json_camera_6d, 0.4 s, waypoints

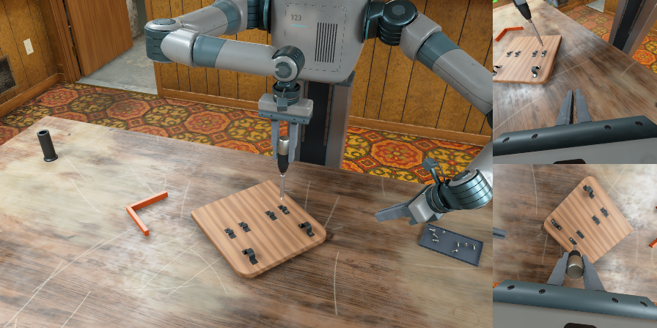R 100 -23 1178, 1 82 57, -94 -18 28, 32. L 362 136 1167, -49 31 82, 71 -40 58, 7. Base. Camera 857, -1 -82 -57
{"right": {"position": [0.100, -0.023, 1.178], "rotation": [-0.334, 0.544, -0.770, -0.943, -0.181, 0.280], "gripper": 0.032}, "left": {"position": [0.362, 0.136, 1.167], "rotation": [-0.508, -0.861, 0.025, 0.712, -0.403, 0.575], "gripper": 0.007}, "base": [0.000, 0.000, 0.000]}

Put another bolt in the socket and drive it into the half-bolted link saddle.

{"right": {"position": [0.099, -0.024, 1.178], "rotation": [-0.333, 0.544, -0.770, -0.943, -0.181, 0.280], "gripper": 0.022}, "left": {"position": [0.399, 0.146, 1.156], "rotation": [-0.151, -0.903, 0.401, 0.986, -0.108, 0.128], "gripper": 0.009}, "base": [0.000, 0.000, 0.000]}
